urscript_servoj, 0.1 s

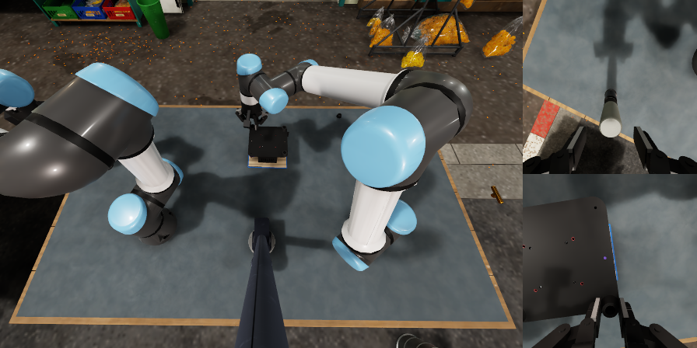R joints 36 21 96 117 90 46, 467 44 138, 0 0 -100, 17 99 0, 23. L joints -67 -15 117 102 90 -129, 334 713 254, 1 0 -100, -88 -47 -1, 63. Camera -99 1 842, 43 0 -90, 1 -100 0
servoj([0.6313, 0.3726, 1.6771, 2.0504, 1.5678, 0.7977]) # right
rq_move(187) # right
servoj([-1.1627, -0.2583, 2.0343, 1.7775, 1.5689, -2.2462]) # left
rq_move(68) # left

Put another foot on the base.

servoj([0.6315, 0.3739, 1.6790, 2.0538, 1.5678, 0.7979]) # right
rq_move(251) # right
